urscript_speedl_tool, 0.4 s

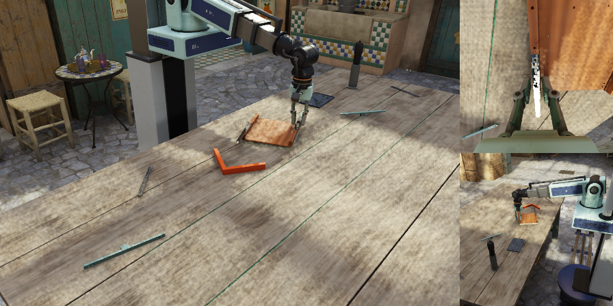R 242 564 1225, 0 100 0, -94 0 33, 21. Base. Camera 610, 0 50 87, 100 0 0

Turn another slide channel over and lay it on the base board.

speedl(in_tool([0.002, 0.001, -0.025, 0.00, 0.00, 0.00]), a=5)
rq_move(197)
set_base([0.000, 0.000, 0.000])
